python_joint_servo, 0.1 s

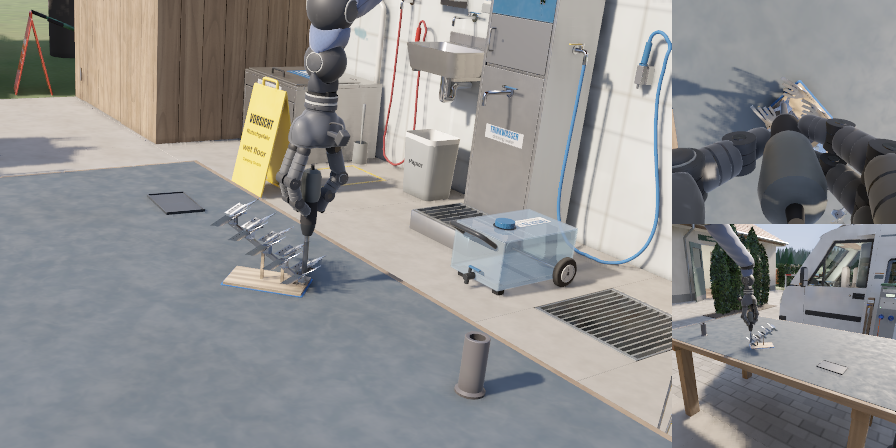R joints 84 55 -112 78 -62 1 114, 801 -567 174, 3 0 -100, 100 0 3, 19, tips 0 -21 176, 15 21 178, -15 20 178. Torso joints 929. Base. Camera 1628 721 657, -54 -78 -32, -84 54 8
arm.servo_j([1.473, 0.958, -1.953, 1.354, -1.074, 0.024, 1.990])
arm.gripper.move(0.019)
arm.move_thumb(0.000, -0.021, 0.176)
arm.move_index(0.015, 0.021, 0.178)
arm.move_middle(-0.015, 0.020, 0.178)
torso.move(0.929)
base.move(0.000, 0.000, 0.000)

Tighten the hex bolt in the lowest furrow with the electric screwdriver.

arm.servo_j([1.469, 0.954, -1.953, 1.348, -1.071, 0.025, 1.988])
arm.gripper.move(0.004)
arm.move_thumb(0.000, -0.001, 0.168)
arm.move_index(0.015, 0.004, 0.172)
arm.move_middle(-0.015, 0.003, 0.171)
